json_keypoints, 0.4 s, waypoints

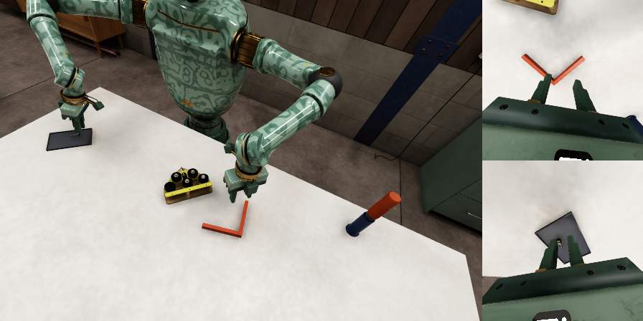R 507 -247 61, 16 -13 -98, 85 53 7, 21. L 497 435 133, 0 0 -100, -76 65 0, 43. Base. Camera 852 522 711, -63 -19 -75, -44 89 14
{"right": {"points": [487.5, -231.6, 178.6, 489.7, -257.5, 59.7, 524.1, -236.2, 62.6]}, "left": {"points": [496.5, 435.0, 252.8, 472.8, 455.3, 132.8, 520.6, 414.4, 132.9]}, "base": [0.0, 0.0, 0.000]}

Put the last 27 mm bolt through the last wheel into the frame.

{"right": {"points": [489.9, -244.8, 171.6, 491.4, -284.1, 56.5, 525.2, -261.7, 56.4]}, "left": {"points": [496.3, 435.1, 252.6, 472.7, 455.4, 132.5, 520.5, 414.4, 132.7]}}
